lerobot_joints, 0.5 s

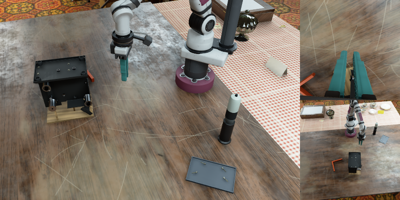R joints 30 17 112 -18 60 31, 300 -180 174, -3 -2 -100, 97 25 -3, 12. Camera 1024 250 795, -68 -31 -66, -42 91 1
{"j1.pos": 29.7, "j2.pos": 16.6, "j3.pos": 112.3, "j4.pos": -18.4, "j5.pos": 60.3, "j6.pos": 31.2, "grip.pos": 15}

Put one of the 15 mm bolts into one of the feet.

{"j1.pos": 9.8, "j2.pos": 17.8, "j3.pos": 120.3, "j4.pos": -17.7, "j5.pos": 49.3, "j6.pos": 50.8, "grip.pos": 14}
